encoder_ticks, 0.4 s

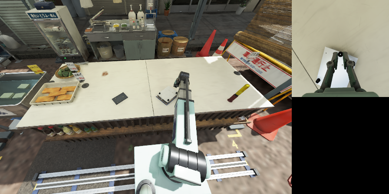R joints 20 86 79 81 6 -63 13, 720 -220 104, 39 -4 -92, -54 -82 -19, 15. Torso joints 630. Base. Head -5 52. Camera 29 163 852, 61 -6 -79, -9 -100 0
2276,3023,79,81,2120,1327,2200,15,630,0,0,2048,1987,2645

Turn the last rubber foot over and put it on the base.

2175,2981,72,74,1980,1473,2188,13,630,0,0,2048,1986,2645
